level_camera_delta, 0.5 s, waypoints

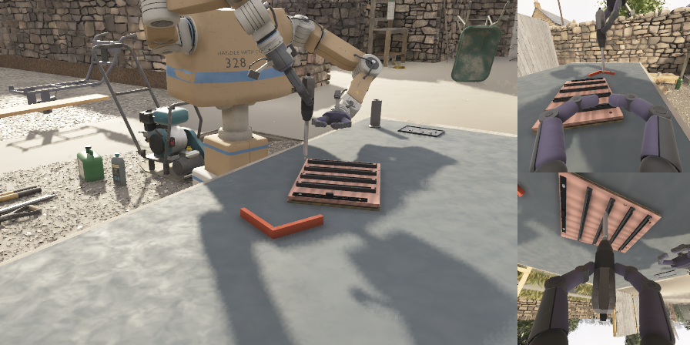R 117 205 1152, 56 83 5, -9 -1 100, 22, tips 0 -19 146, 0 20 145. L 208 328 1380, -38 0 -93, -93 0 38, 12, tips 0 15 130, 0 -14 131. Base. Camera 1196, 0 33 95, 100 0 0

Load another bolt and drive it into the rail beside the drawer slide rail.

R483544458500505499485t500531483i500455470 L500500500500500500501t500500500i500500500
